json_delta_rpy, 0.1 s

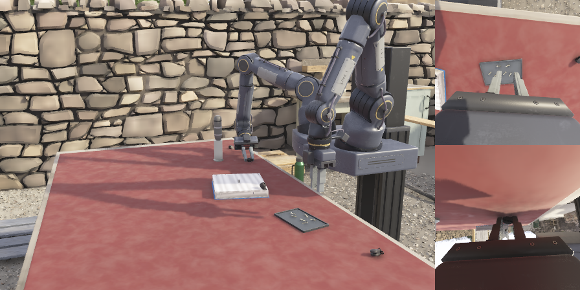R 283 -362 15, 15 81 -56, -98 18 0, 21. L 331 331 113, 0 0 -100, 0 100 0, 26. Base. Camera 956 1373 531, -28 -93 -24, -96 29 -2

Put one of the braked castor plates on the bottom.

{"right": {"position": {"x": 0.0, "y": 0.0, "z": 6.6}, "grip": 0.00}}
